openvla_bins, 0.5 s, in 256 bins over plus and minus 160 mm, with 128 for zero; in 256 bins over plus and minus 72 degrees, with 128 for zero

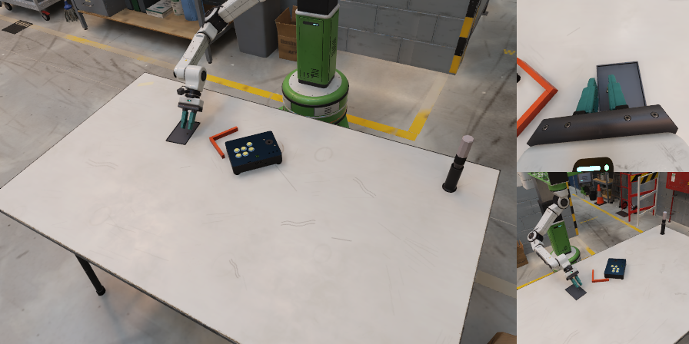R -306 -195 1722, -19 98 3, -96 -19 22, 22. Base. Camera 1897, -9 -68 -73

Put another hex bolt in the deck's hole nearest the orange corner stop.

124 132 137 126 134 129 60 128 128 128
